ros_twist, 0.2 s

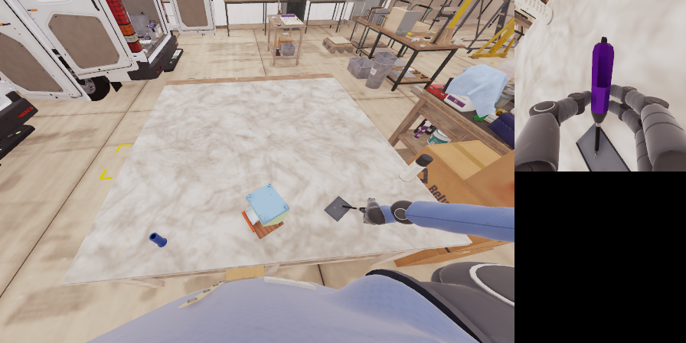R 514 -664 61, 42 -46 -78, -81 20 -55, 24, tips 0 -24 176, 15 22 178, -15 22 178. Base. Head -4 51. Camera 130 -16 953, 62 -4 -78, -7 -100 -1

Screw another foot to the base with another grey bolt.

twist: {linear: {x: 0.004, y: 0.021, z: -0.007}, angular: {x: -0.01, y: 0.00, z: -0.03}}
gripper: {position: 0.009}
thumb: {thumb_x: 0.000, thumb_y: 0.000, thumb_z: 0.000}
index: {index_x: 0.000, index_y: 0.000, index_z: 0.000}
middle: {middle_x: 0.000, middle_y: 0.000, middle_z: 0.000}
cmd_vel: {linear: {x: 0.000, y: 0.000}, angular: {z: 0.00}}
head: {pan: 0.00, tilt: 0.00}
